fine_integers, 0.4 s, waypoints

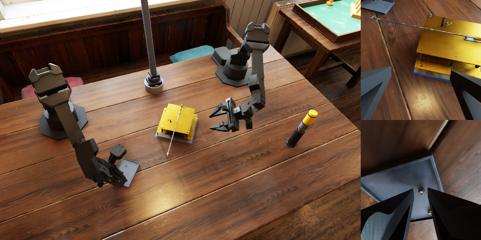R 428 -317 24, -24 40 -88, -85 -52 0, 14. L 415 100 151, -33 -67 -67, -90 44 0, 60. Camera 937 -359 1001, -54 31 -78, 42 91 7
42828,-31697,2385,-24721,13909,6173,1409,41480,9996,15082,12530,-20176,5578,5957

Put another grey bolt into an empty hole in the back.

42699,-31721,1696,-24750,13932,6293,1409,41483,9996,15078,12530,-20157,5592,5958
